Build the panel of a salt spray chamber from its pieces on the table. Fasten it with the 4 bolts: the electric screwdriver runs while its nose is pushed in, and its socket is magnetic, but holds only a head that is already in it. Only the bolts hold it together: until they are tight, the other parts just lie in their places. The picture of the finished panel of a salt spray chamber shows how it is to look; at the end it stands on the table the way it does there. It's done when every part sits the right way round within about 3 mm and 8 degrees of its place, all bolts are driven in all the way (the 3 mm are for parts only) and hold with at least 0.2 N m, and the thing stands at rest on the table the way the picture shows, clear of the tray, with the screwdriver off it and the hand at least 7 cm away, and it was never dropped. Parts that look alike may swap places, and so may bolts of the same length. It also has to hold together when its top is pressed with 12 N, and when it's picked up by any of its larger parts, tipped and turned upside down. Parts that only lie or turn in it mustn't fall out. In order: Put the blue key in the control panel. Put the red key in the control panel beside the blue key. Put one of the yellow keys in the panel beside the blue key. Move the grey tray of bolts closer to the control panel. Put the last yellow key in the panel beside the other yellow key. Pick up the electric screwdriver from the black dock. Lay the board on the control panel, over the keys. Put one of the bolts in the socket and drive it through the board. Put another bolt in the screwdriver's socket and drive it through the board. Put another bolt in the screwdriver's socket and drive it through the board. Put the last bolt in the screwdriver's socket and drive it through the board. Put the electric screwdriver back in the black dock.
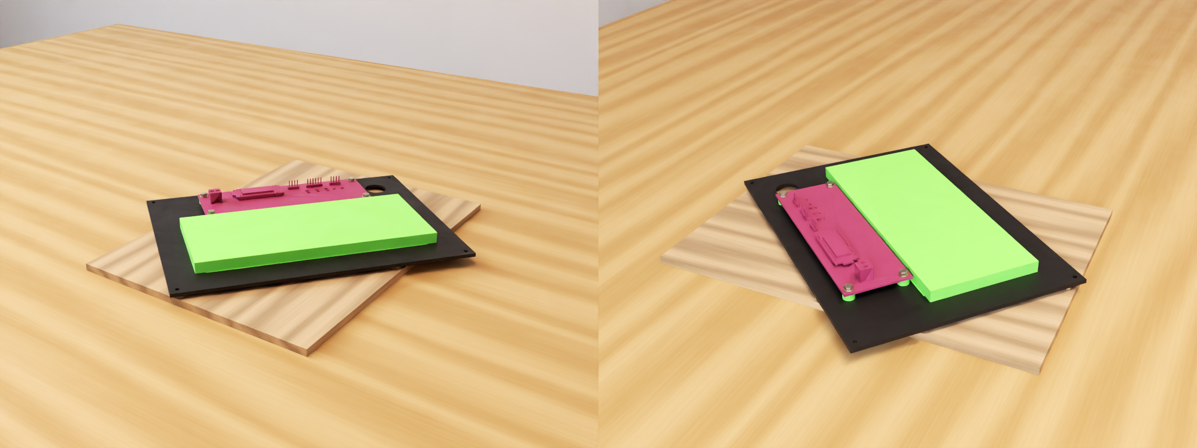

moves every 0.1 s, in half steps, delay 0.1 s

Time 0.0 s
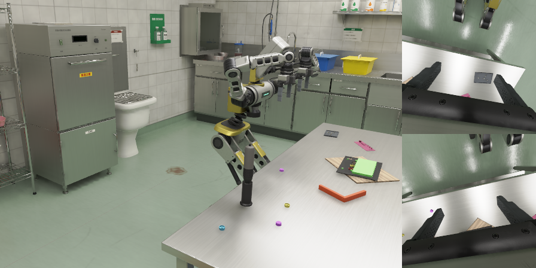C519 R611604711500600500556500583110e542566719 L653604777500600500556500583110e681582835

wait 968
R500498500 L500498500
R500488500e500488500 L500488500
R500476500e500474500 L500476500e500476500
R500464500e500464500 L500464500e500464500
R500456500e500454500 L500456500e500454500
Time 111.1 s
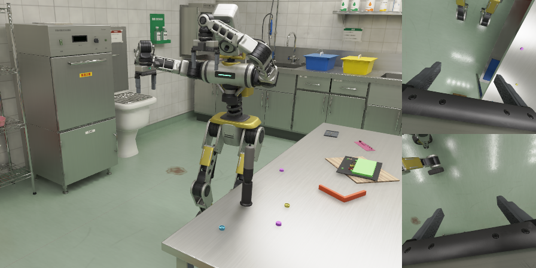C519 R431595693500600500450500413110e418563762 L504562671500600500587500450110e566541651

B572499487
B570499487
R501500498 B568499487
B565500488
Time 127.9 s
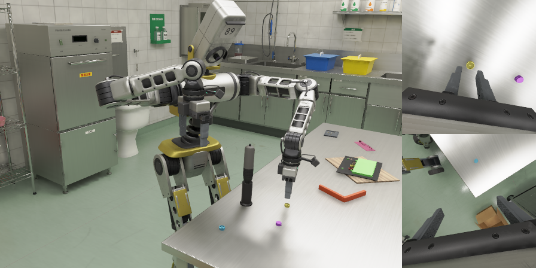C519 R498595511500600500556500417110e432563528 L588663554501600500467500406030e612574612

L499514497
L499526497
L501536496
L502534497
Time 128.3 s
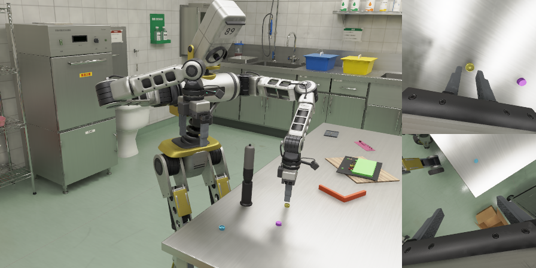C519 R498595511500600500556500417110e432563528 L588667553501600500467500406030e611576611

L500526500
L500516500e495504494
L500510500
hold
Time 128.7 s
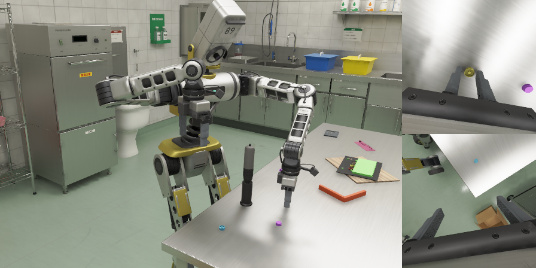C519 R498594511500600500556500417110e432562528 L588672553501600500467500406030e610579610

L500502500
L500500500500500500497
hold
L500500500500500500497
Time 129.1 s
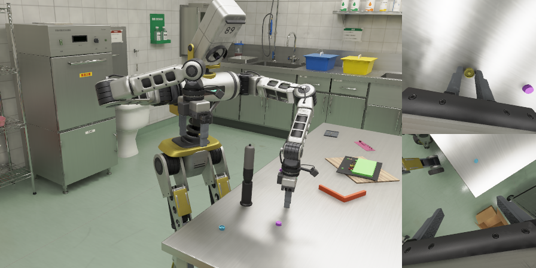C519 R498595511500600500556500417110e432562528 L588672553501600500467500406027e610579610

hold
L500500500500500500497
hold
L500500500500500500497
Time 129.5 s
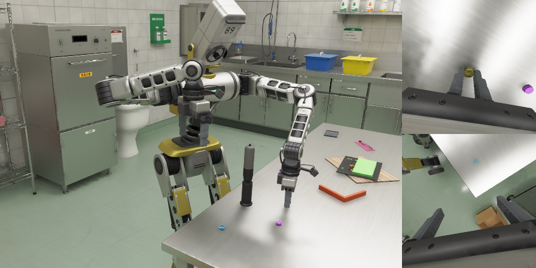C519 R498595511500600500556500417110e432562528 L588672553501600500467500406020e610579610

hold
hold
hold
hold
hold
hold
L500500500
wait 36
L500494500
L502484501
L507470507
L518460517
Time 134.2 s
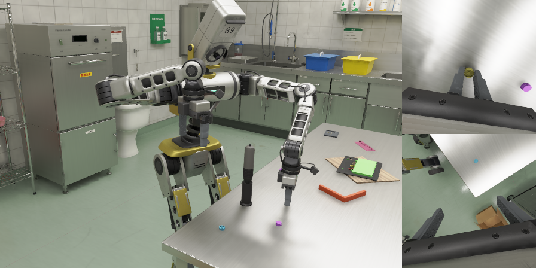C519 R498595511500600500556500417110e432562528 L589670553501600500467500406020e610578610

L541466540500502500500
L563482564502504501500
L575492578502504501500
L578494577500504500500
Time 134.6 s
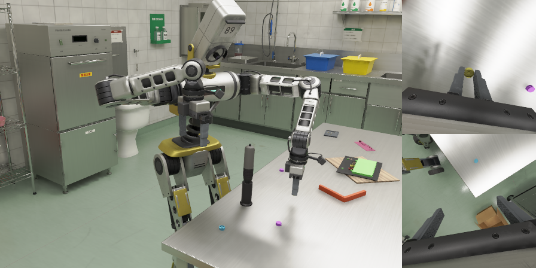C519 R498595511500600500556500417110e432562528 L599664564500600500465500406020e617573620

L579494573500504500500
L579496573500504500500e530506588
L580496574500504500500
L578498577502504501500
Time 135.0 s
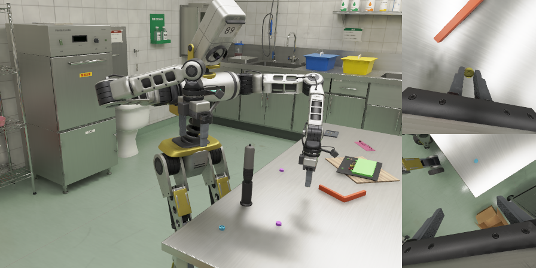C519 R498595511500600500556500417110e432562528 L616663580500600499462500407020e625572639

L578496577501504498500
L576494576501504498500e505514588
L578494577500504500500
L580496578500504500500
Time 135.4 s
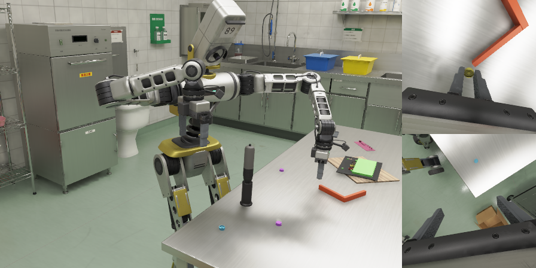C519 R498595511500600500556500417110e432563528 L632662597500600500459500409020e628573659

L579494576500504500500
L576494576502504501500
L575496578501504498500e489500548
L577498579501504498500
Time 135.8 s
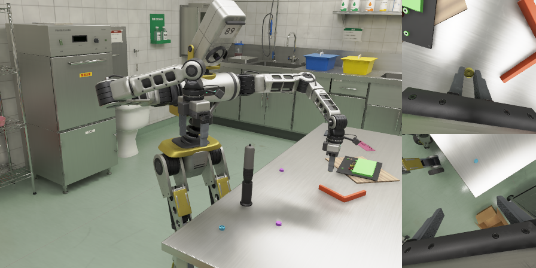C519 R498595511500600500556500417110e432563528 L649660614500600500457500410020e626575674

L578496577500504500500
L581496577500504500500
L582496575501506498500
L582496575
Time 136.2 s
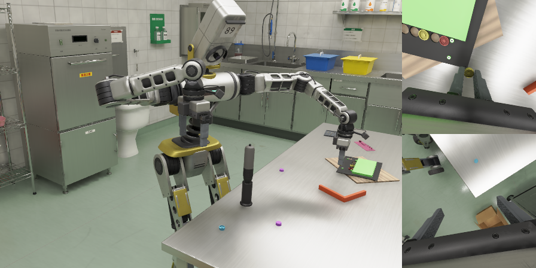C519 R498595511500600500556500417110e432562528 L669660633500600500453500412020e624576682

L579496576500504500500
L579496576500504500500
L567506565501504498500
L550516551501504498500
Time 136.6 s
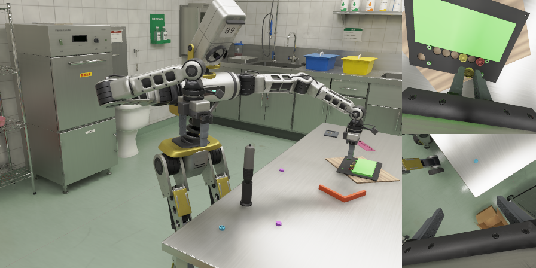C519 R498595511500600500556500417110e432562528 L685659649499600500451499413020e625578679

L530520530
L512520511
L502512501
L498504499
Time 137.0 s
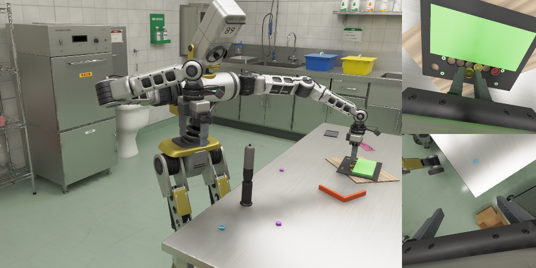C519 R498595511500600500556500417110e432562528 L689663653500600500450500413020e625581675

hold
hold
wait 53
L503502499
L503506499
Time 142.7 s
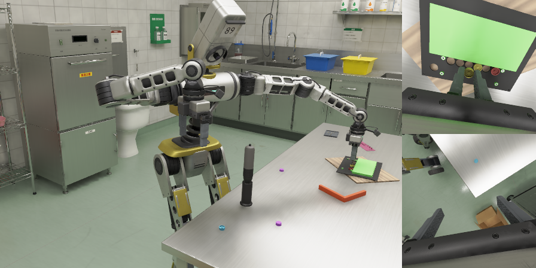C519 R498595511500600500556500417110e432562528 L688663653500600500450500413020e625581675

L503512499
L506518499
L506522499
L503520499
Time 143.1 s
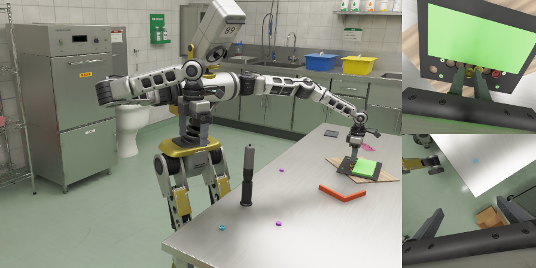C519 R498595511500600500556500417110e432562528 L690666653500600500450500413020e626584672

L502514501
L500508500
L500506500
hold
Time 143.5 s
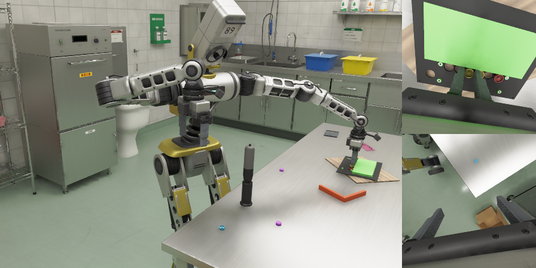C519 R498595511500600500556500417110e432562528 L690669653500600500450500413020e626585671

hold
hold
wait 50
L498500499
L497500498
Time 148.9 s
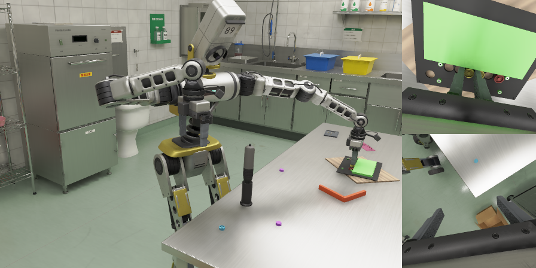C519 R498595511500600500556500417110e432562528 L690669653500600500450500413020e626585671

hold
hold
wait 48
L500500500500500500507
hold
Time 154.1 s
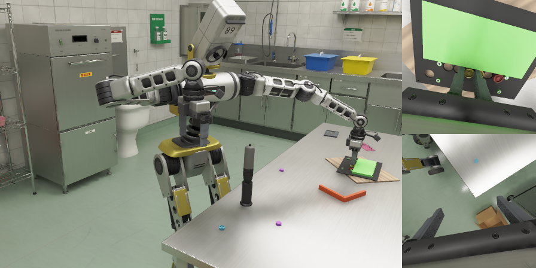C519 R498595511500600500556500417110e432562528 L689669653500600500450500413027e626585671

hold
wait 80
L500498500
L500490500e502488501
L499478502
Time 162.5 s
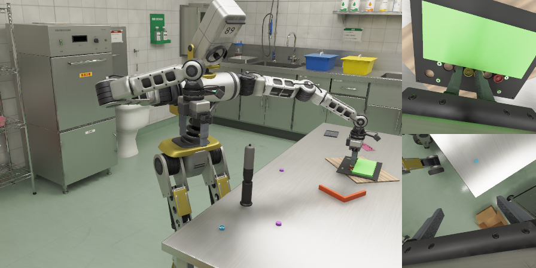C519 R498595511500600500556500417110e432562528 L689669653500600500450500413027e626585671

L498462499
L497458501
L499464502
L499476502
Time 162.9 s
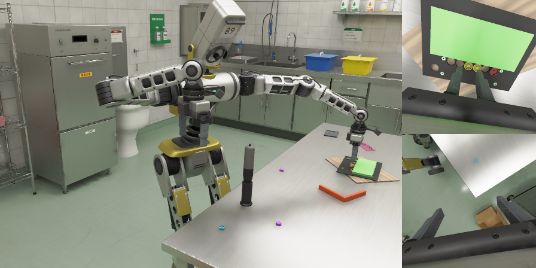C519 R498595511500600500556500417110e432563528 L689661653500600500450500413027e626580675

hold
hold
L502500501
hold
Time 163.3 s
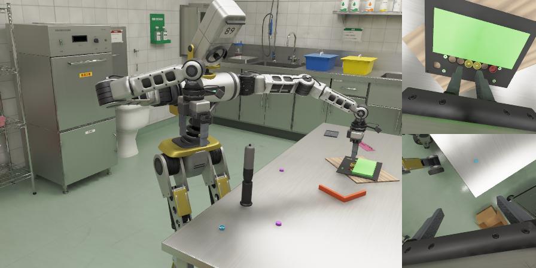C519 R498595511500600500556500417110e432563528 L689659653500600500450500413027e625579676

hold
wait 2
R498500499 L499500497 B500500497
R488500499500502500500 L500500483500502500500 B500500484
R470500501500508500500 L503500453500506500500 B500500467
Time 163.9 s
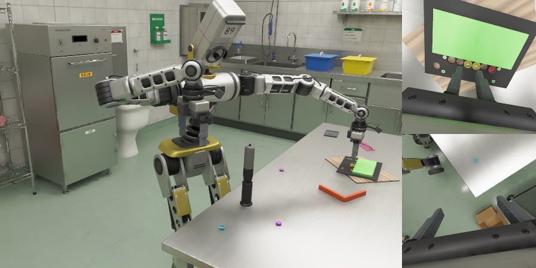C519 R497595511500600500555500417110e432563528 L689659651500600500449500414027e625579676

R452500503500512500500 L502498426500512500500 B500500455
R454500503500510500500 L498498431500510500500 B500500456
R481500504 L498500472 B500500468
R517500500500496500500 L504502527500496500500
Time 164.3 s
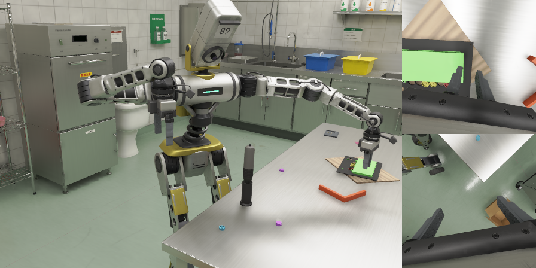C519 R472595514500600500537500407110e411564543 L688659613500600500433500425027e630580648

R543500493500490500500 L508502566500490500500
R547500491500490500500 L509502572500490500500
R531500494500492500500 L503500546498494499500
L500498517
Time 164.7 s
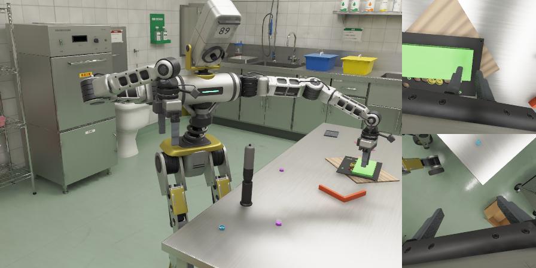C519 R480595513500600500544500410110e417563539 L689659625500600500438500422027e630579658

R501500498
L502500501
hold
R502500501
